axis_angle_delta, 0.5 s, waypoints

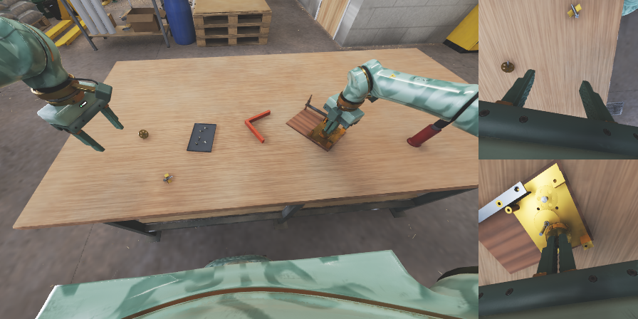R 569 -388 57, 7 -4 -100, -92 -38 -5, 5. L 490 320 182, 0 0 -100, -95 32 0, 70. Base. Camera 174 -6 510, 54 -5 -84, -9 -100 0

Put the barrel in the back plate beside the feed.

right position: 0.2 -0.2 -0.1; rotation: 0.56 0.81 -0.16 2.6; gripper: 0.0
left position: 0.0 0.0 0.0; rotation: 0.03 -1.00 0.09 0.8
base: 0.0 0.0 0.0
